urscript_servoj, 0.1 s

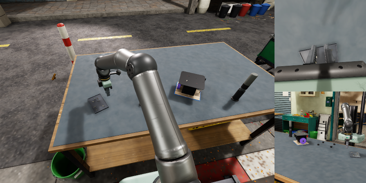R joints -8 51 20 72 -15 62 -76, 633 220 73, -4 3 -100, -96 -27 3, 20. Torso joints 441. Base. Camera 12 135 694, 69 -13 -71, -18 -98 0
servoj([-0.1402, 0.8877, 0.3568, 1.2572, -0.2705, 1.0760, -1.3332])
rq_move(208)
set_torso([0.441])
set_base([0.000, 0.000, 0.0000])

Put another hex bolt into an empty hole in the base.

servoj([-0.1764, 0.9394, 0.3891, 1.2023, -0.2433, 1.0481, -1.3172])
